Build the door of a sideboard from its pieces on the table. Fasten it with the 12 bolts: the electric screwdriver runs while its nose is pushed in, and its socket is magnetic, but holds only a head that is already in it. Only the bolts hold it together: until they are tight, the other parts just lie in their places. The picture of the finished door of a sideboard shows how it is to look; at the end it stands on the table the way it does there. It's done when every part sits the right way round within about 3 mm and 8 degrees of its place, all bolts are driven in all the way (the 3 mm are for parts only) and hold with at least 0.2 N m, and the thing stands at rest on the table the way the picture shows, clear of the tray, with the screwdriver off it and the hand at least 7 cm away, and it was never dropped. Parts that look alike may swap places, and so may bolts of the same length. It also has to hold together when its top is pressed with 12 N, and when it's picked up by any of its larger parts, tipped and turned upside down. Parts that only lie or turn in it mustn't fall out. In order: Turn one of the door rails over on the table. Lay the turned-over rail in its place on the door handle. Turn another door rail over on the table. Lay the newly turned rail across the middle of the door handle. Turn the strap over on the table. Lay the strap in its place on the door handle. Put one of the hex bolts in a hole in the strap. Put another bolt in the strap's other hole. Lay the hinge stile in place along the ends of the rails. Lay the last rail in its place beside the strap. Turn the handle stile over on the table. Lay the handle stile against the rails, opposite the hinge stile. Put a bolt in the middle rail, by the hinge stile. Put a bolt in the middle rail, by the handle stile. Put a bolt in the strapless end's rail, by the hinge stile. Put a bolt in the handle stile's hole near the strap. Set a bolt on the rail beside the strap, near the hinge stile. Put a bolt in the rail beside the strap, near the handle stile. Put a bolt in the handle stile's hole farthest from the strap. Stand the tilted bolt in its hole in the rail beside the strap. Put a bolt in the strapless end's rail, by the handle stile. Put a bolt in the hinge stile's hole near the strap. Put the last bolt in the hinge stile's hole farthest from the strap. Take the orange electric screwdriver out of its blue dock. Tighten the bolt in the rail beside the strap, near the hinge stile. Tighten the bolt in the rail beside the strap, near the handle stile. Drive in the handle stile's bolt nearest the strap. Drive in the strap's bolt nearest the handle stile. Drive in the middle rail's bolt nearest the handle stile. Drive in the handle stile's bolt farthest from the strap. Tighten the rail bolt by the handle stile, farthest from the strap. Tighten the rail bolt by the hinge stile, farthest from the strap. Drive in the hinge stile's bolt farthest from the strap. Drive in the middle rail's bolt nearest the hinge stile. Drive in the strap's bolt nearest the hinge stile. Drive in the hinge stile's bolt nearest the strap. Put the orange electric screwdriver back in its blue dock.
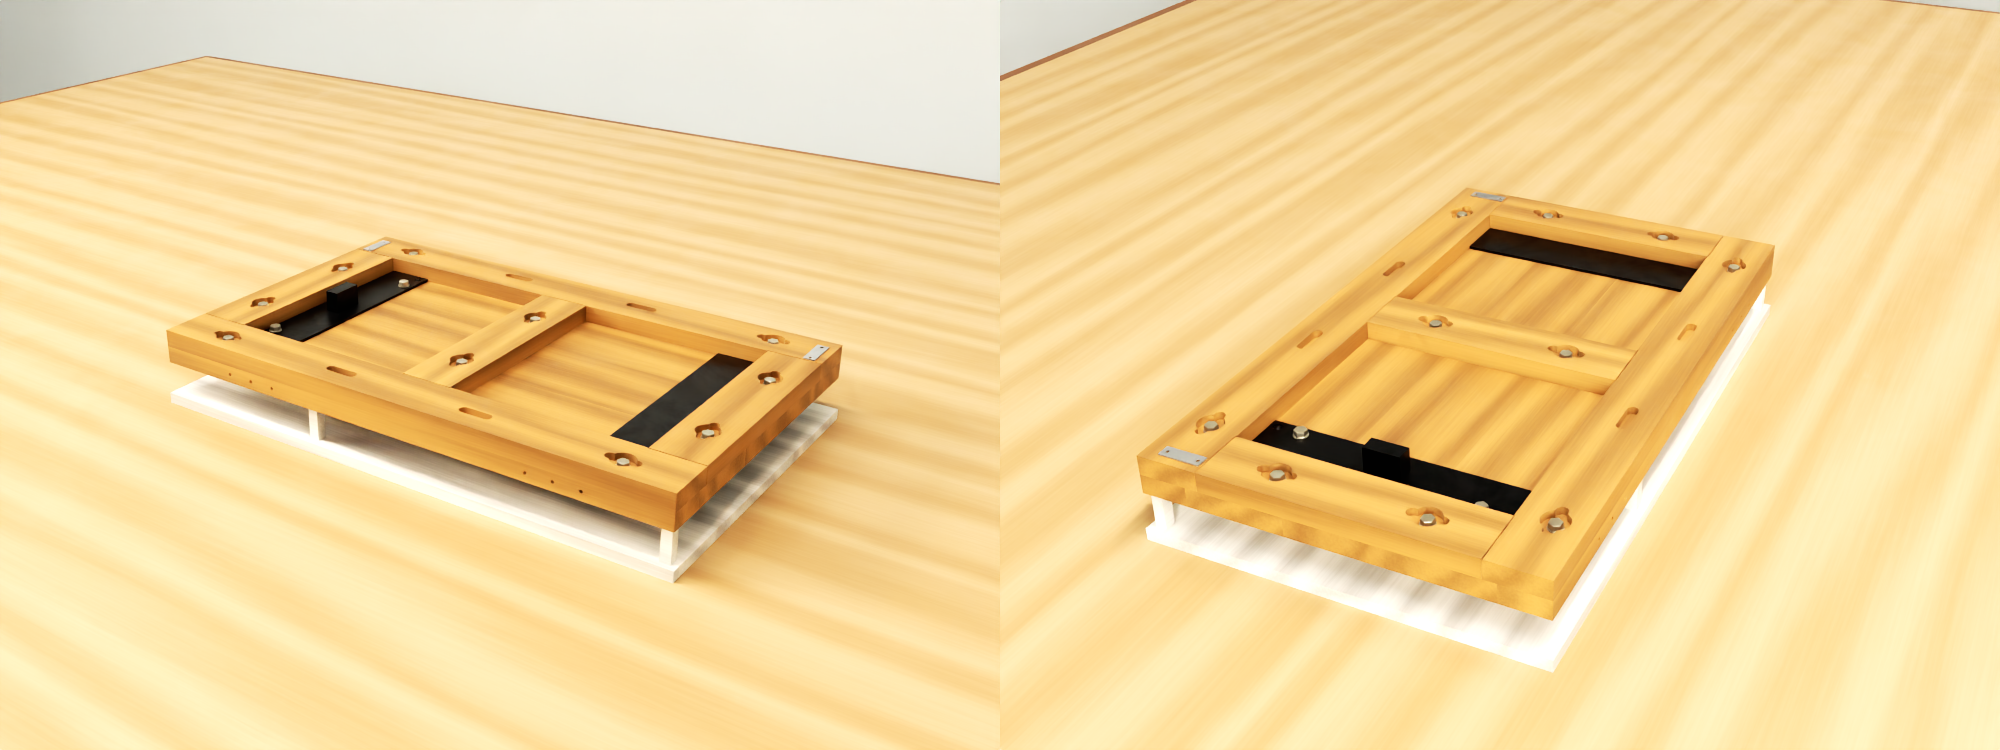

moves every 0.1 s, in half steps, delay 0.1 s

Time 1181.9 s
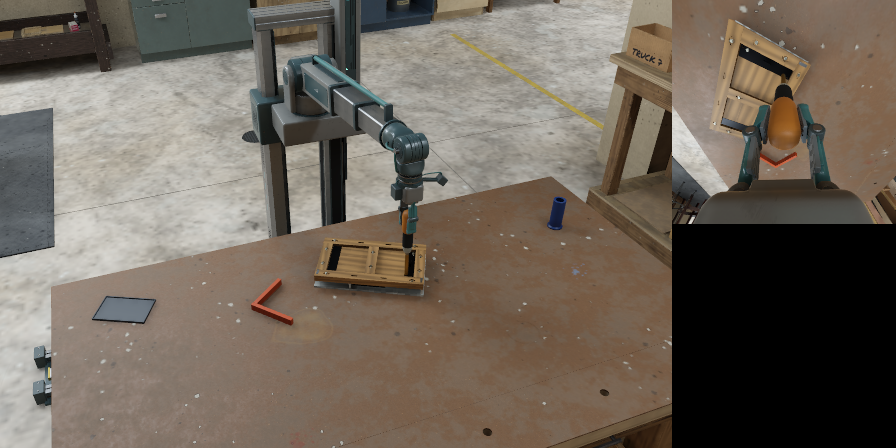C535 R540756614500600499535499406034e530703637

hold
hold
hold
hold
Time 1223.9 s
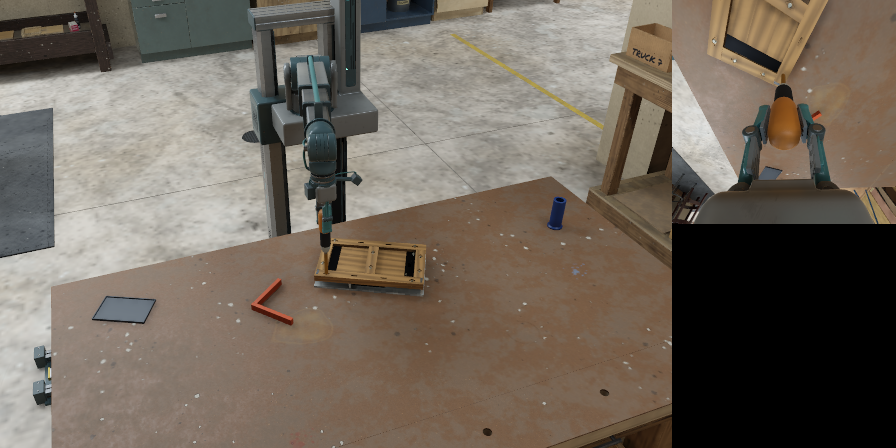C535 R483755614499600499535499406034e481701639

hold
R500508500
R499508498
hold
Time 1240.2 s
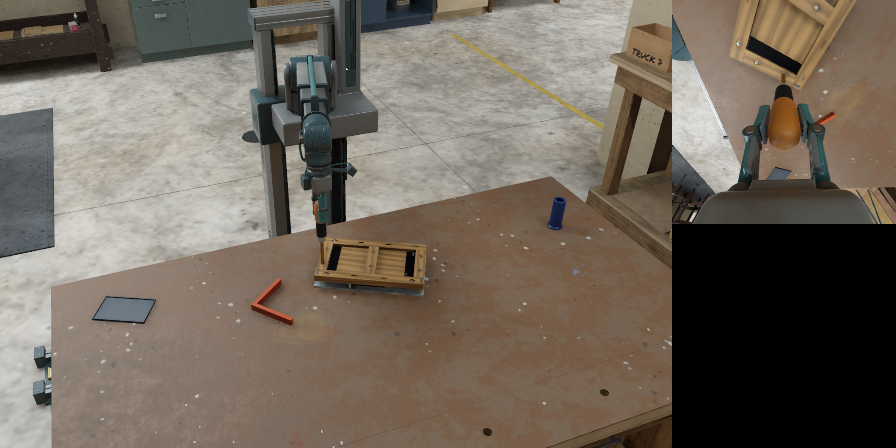C535 R480755627500600499535499406034e479702651

hold
hold
R500508500
R500510500
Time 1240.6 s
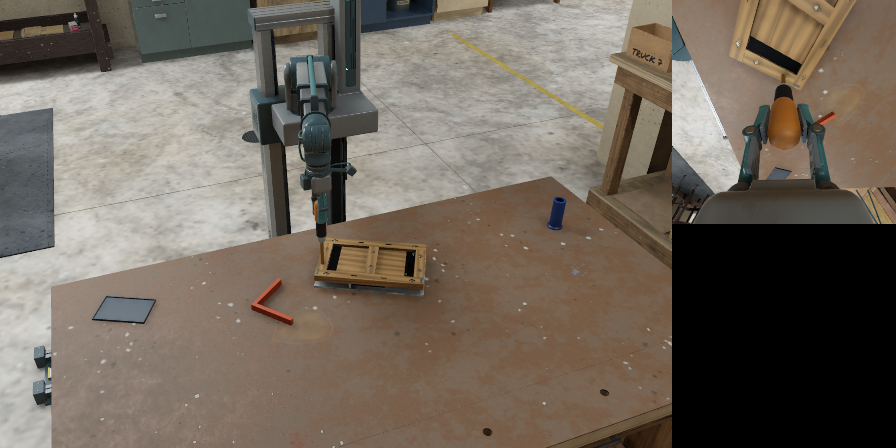C535 R480755627500600498535499406034e478702652

hold
hold
R500508500
hold
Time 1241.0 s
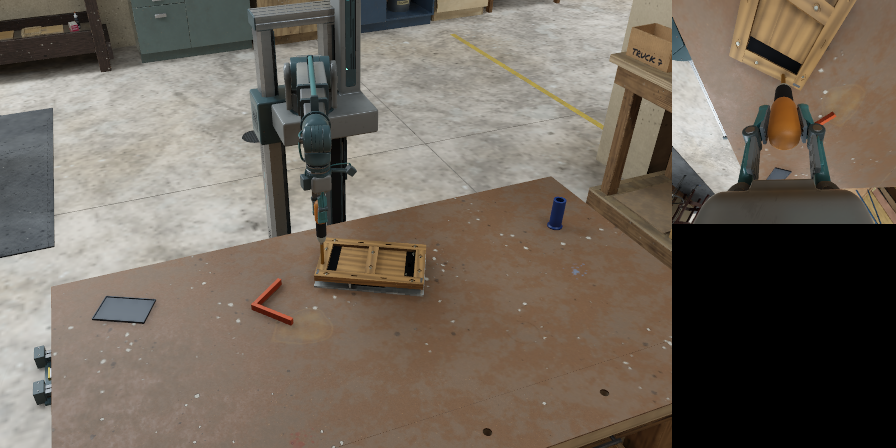C535 R480755627500600498535499406034e478702652

hold
R499506498
hold
R500508497
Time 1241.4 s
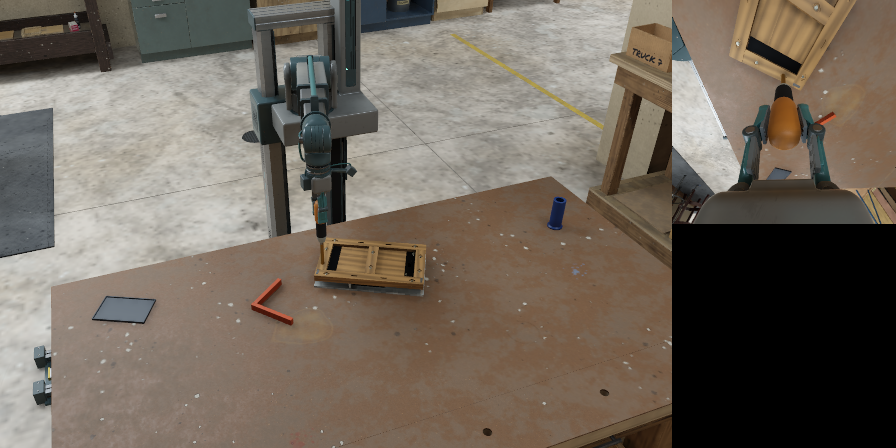C535 R480755627500600499535499406034e478702652

R502508499
hold
hold
hold
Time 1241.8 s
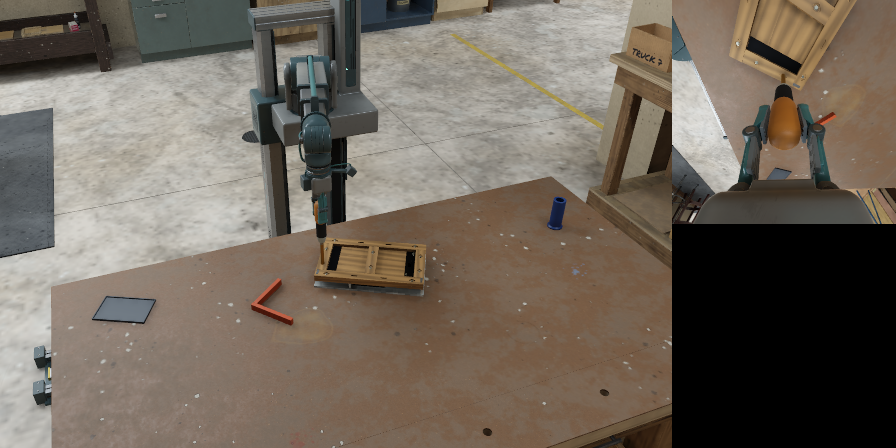C535 R480756627500600499535499406034e479702651

hold
hold
hold
hold
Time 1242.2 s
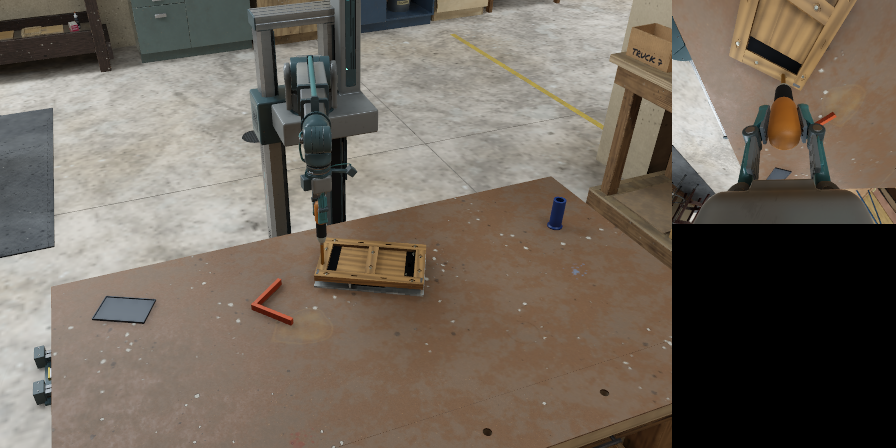C535 R480756627500600499535499406034e479702651

hold
hold
hold
hold
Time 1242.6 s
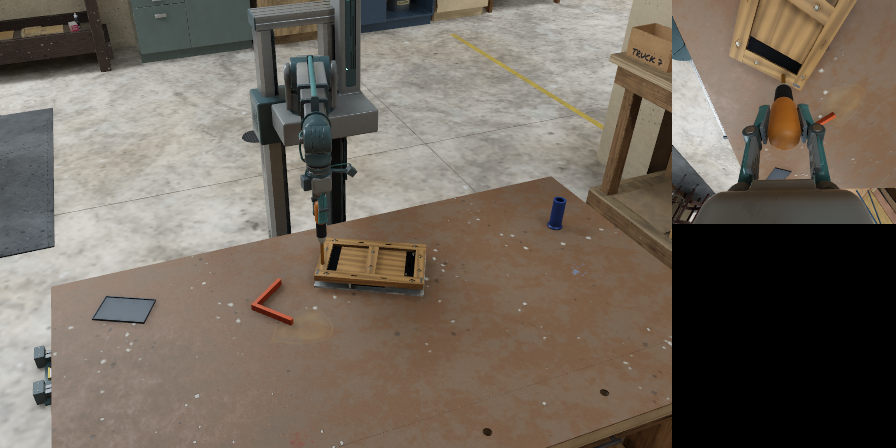C535 R480756627500600499535499406034e479702651

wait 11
R502502499
R499480498
R498460501
R499458508
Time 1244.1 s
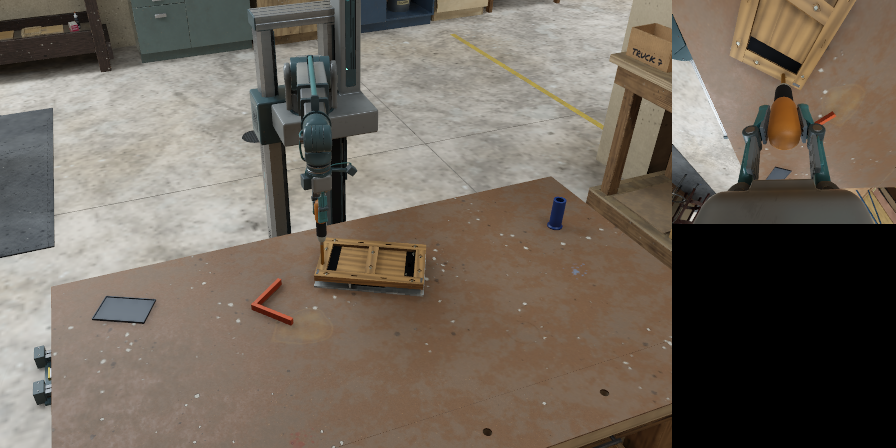C535 R480754626500600499535499406034e479701651

R504468523
R505486537
R509496550
R510500565
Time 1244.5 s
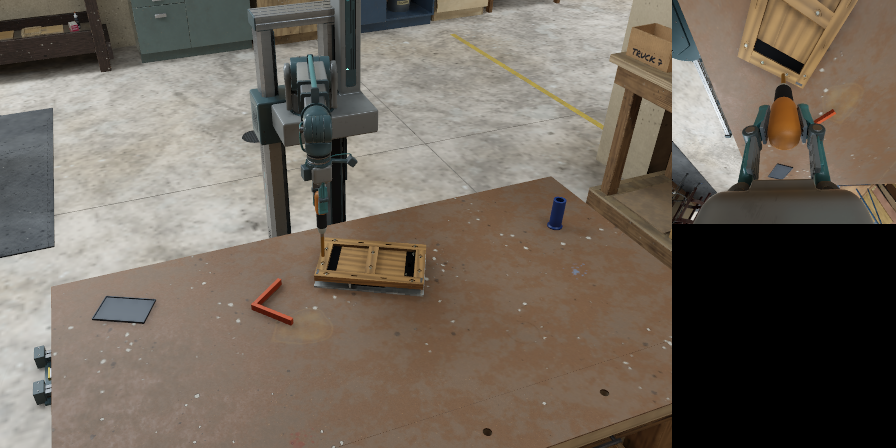C535 R481749630500600499535499406034e479697654

R513502571
R511502562
R507500549
hold
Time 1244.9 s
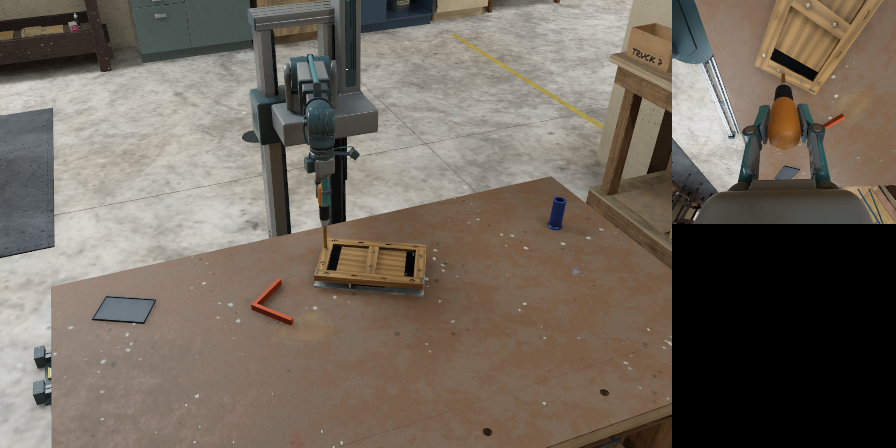C535 R483750642500600499535499406034e480698667

hold
R500498503
hold
hold
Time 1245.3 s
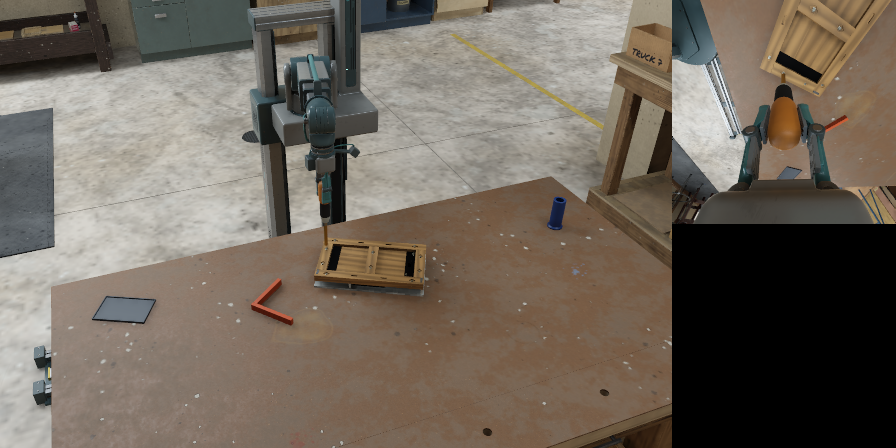C535 R483750644500600499535499406034e481698668

hold
hold
hold
hold
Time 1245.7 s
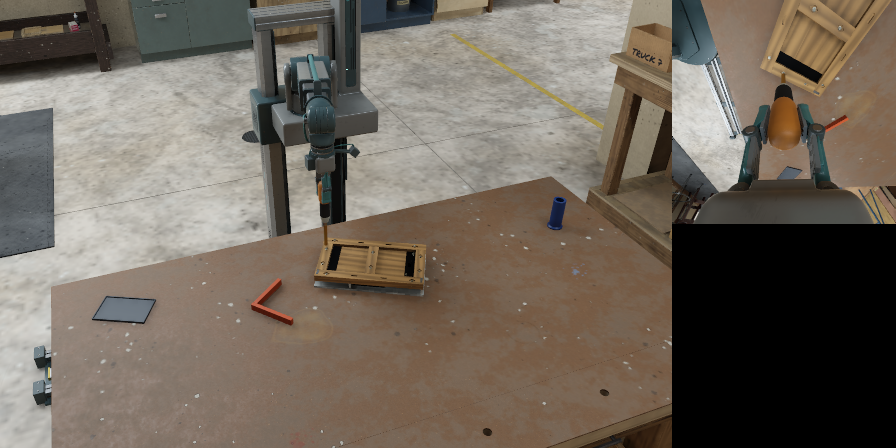C535 R483750644500600499535499406034e480698668

hold
hold
hold
hold
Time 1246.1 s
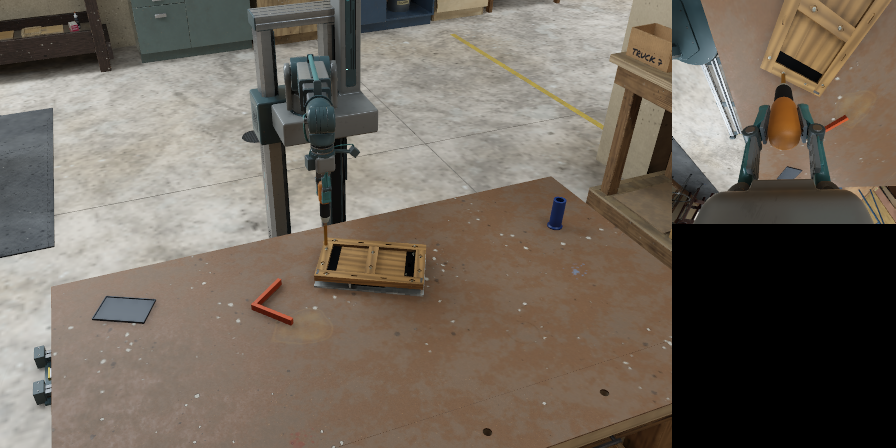C535 R483750644500600499535499406034e480698668

hold
hold
hold
hold
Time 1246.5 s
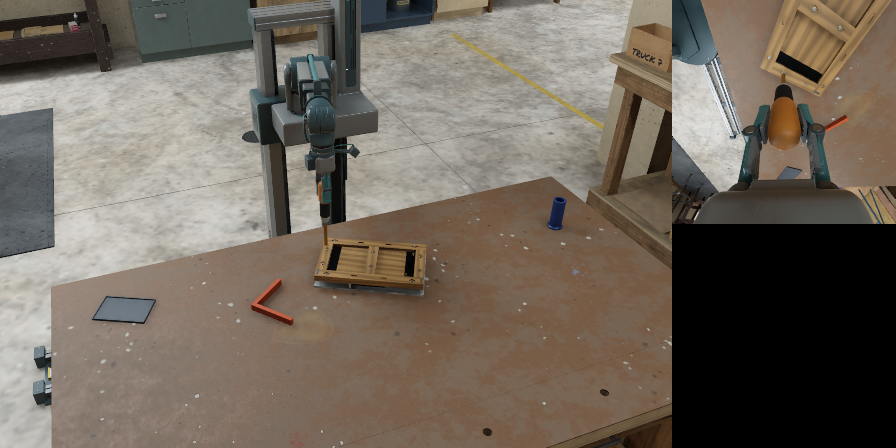C535 R483750644500600499535499406034e480698668

hold
hold
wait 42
R503504500
R503510500
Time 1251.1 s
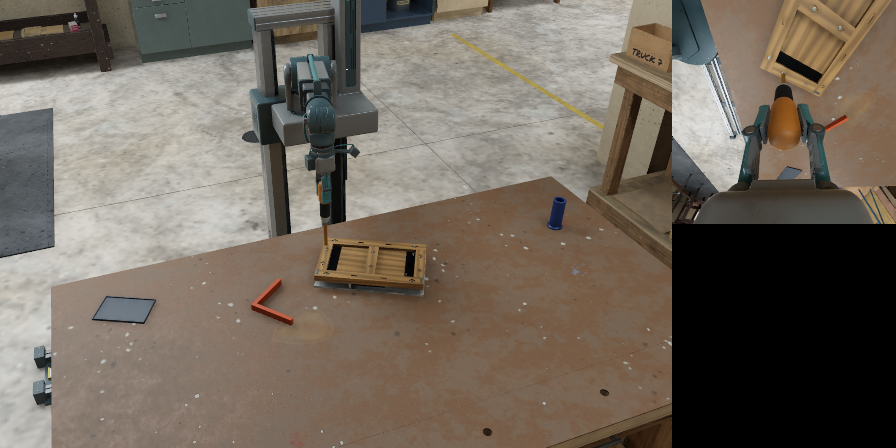C535 R483750644500600499535499406034e480698668

R502512499
R500512500
R499508498
R500508500
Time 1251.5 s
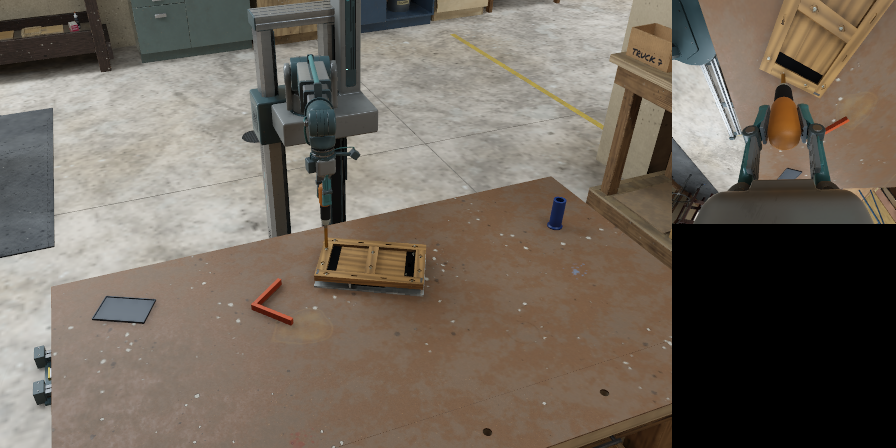C535 R483752644500600499535499406034e481700668

R500508500
R500508500
R500510500
R500512500
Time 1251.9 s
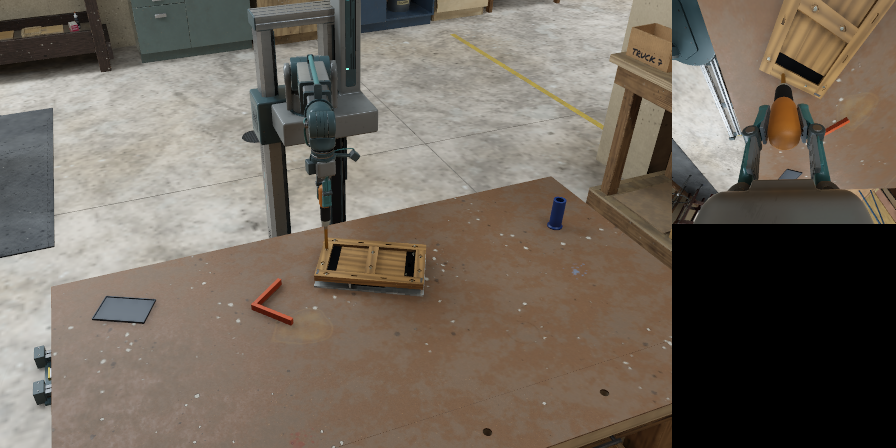C535 R483753644500600499535499406034e481701668

R500514500
R498514501
hold
hold
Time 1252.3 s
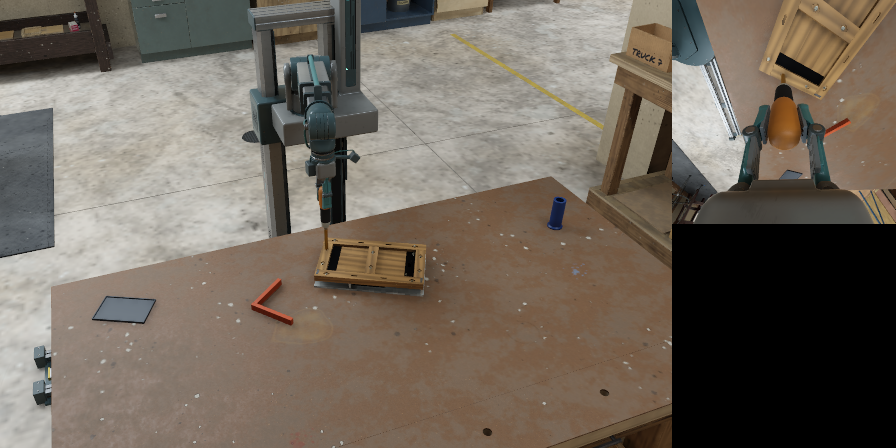C535 R483754644500600499535499406034e481701668

R500508500
hold
hold
R502510499
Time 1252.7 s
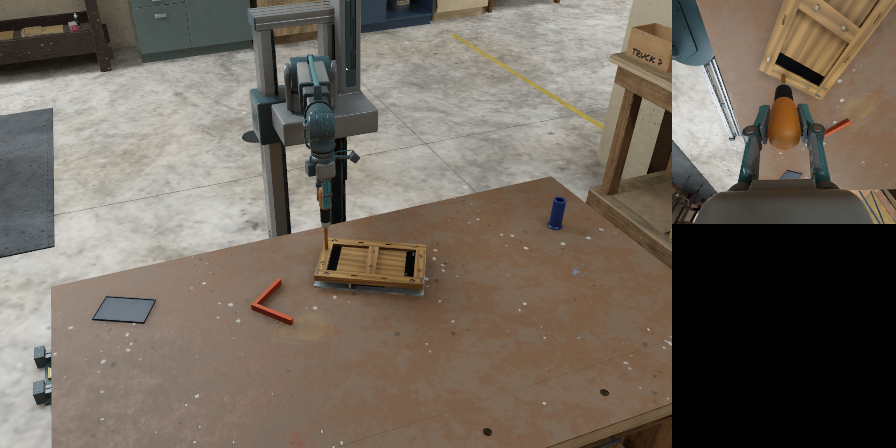C535 R483755644500600499535499406034e480702668

hold
hold
hold
hold
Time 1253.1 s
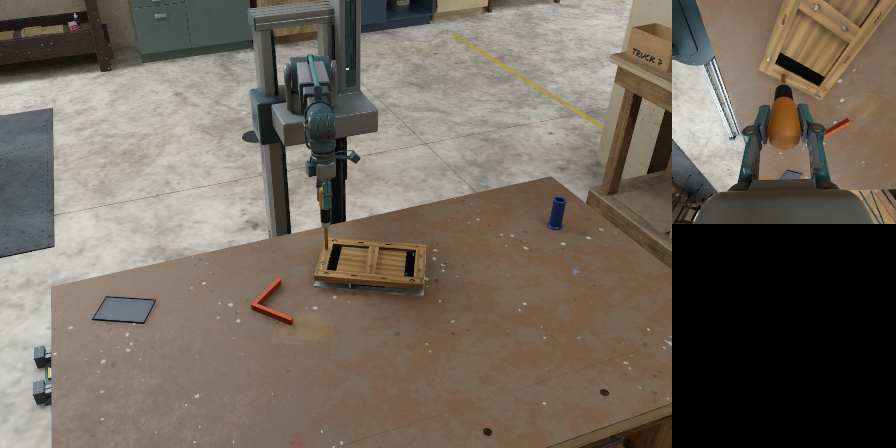C535 R483755644500600499535499406034e481702668

hold
R500510500
hold
hold
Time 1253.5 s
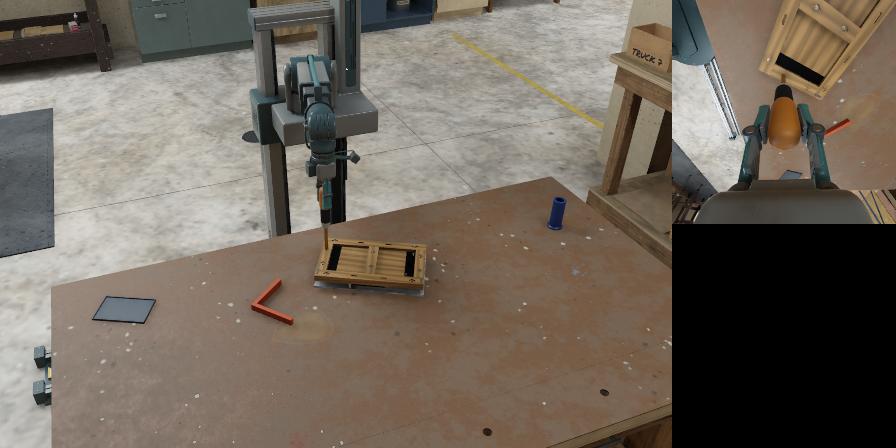C535 R483755644500600499535499406034e481702668

hold
hold
hold
hold
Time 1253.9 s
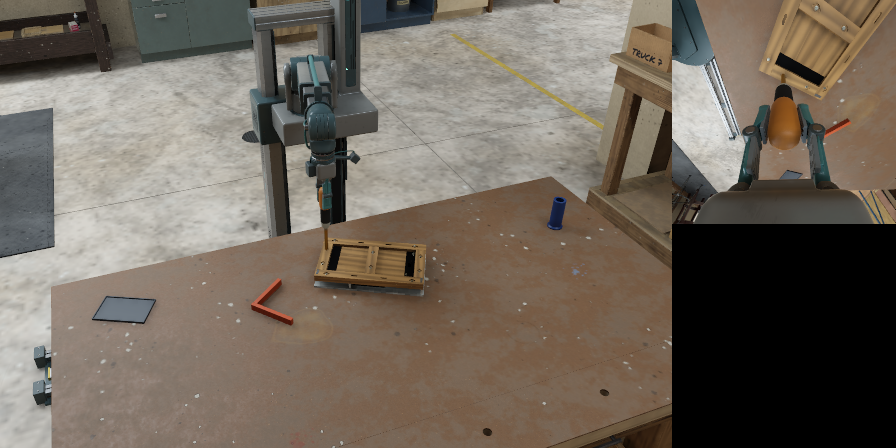C535 R483755644500600499535499406034e481702668

hold
hold
hold
R500508500
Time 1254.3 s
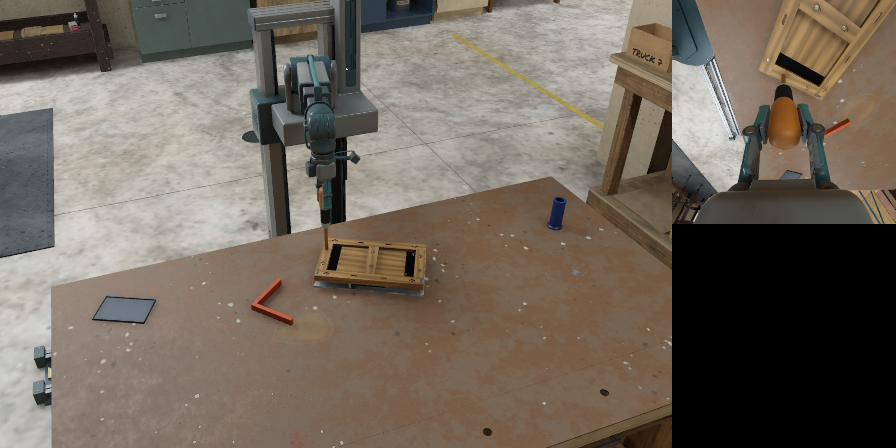C535 R483755644500600499535499406034e481702668

R498510501
hold
hold
hold
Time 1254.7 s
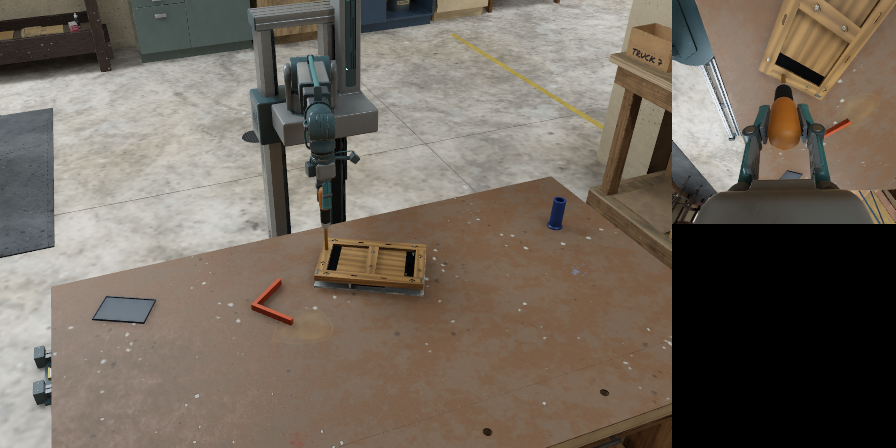C535 R483755644500600499535499406034e480702668

hold
hold
hold
hold
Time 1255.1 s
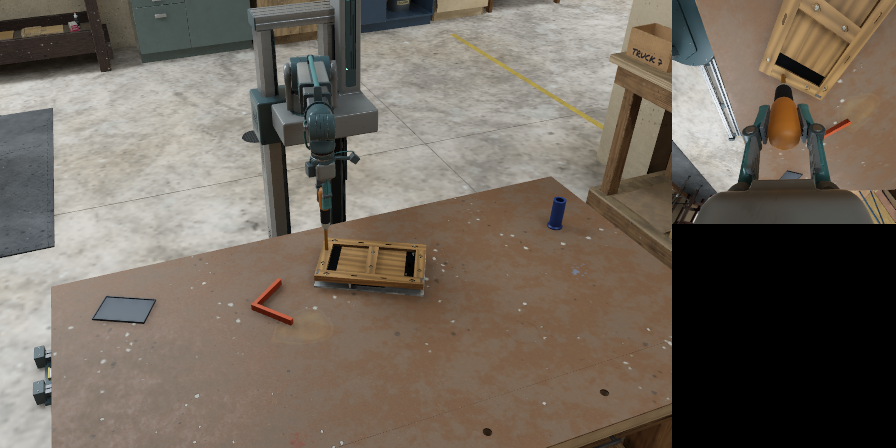C535 R483755644500600499535499406034e480702668

R500508500
hold
hold
R500508500
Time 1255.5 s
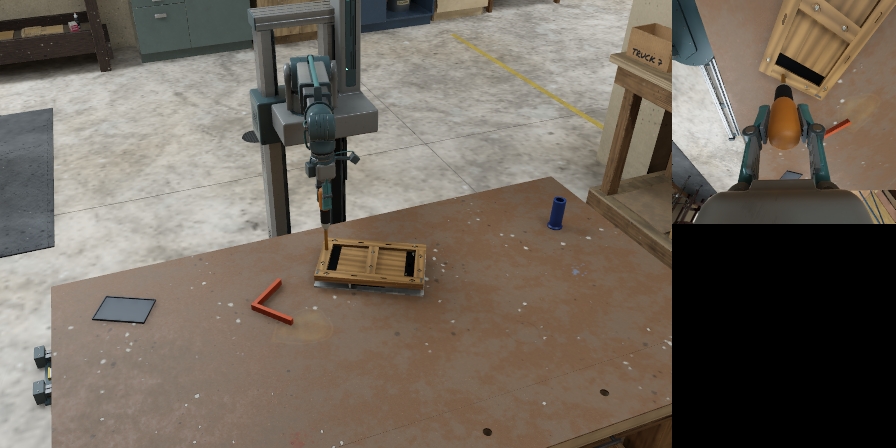C535 R483755644500600499535499406034e480702668

hold
hold
hold
R500508500
